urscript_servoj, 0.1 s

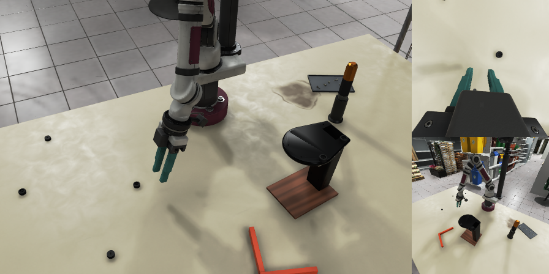R joints 32 26 129 -55 23 92, 268 -241 76, 4 -33 -94, -99 -11 -1, 30. Camera 937 -445 871, -65 32 -69, 42 91 2
servoj([0.5585, 0.4541, 2.2478, -0.9632, 0.3977, 1.6093])
rq_move(160)

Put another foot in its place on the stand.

servoj([0.5334, 0.5221, 2.2325, -1.2400, 0.5252, 2.0659])
